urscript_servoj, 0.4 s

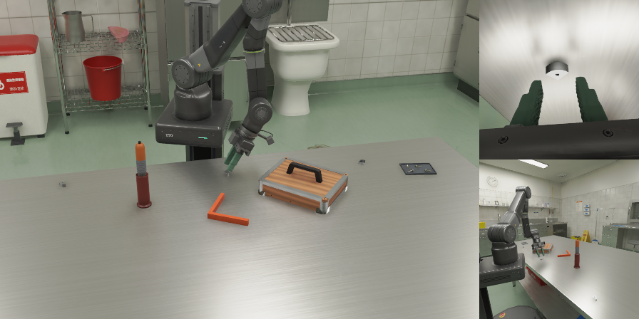R joints -61 52 120 -42 34 -9, 314 182 42, 18 -45 -88, 94 35 1, 37. Torso joints 474. Base. Camera 2076 449 1005, -88 -11 -47, -14 99 1
servoj([-1.0590, 0.9146, 2.0969, -0.7376, 0.5940, -0.1632])
rq_move(169)
set_torso([0.474])
set_base([0.000, 0.000, 0.0000])

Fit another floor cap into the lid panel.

servoj([-1.0649, 0.9371, 2.0877, -0.7392, 0.5975, -0.1520])
set_base([0.000, 0.000, 0.0002])
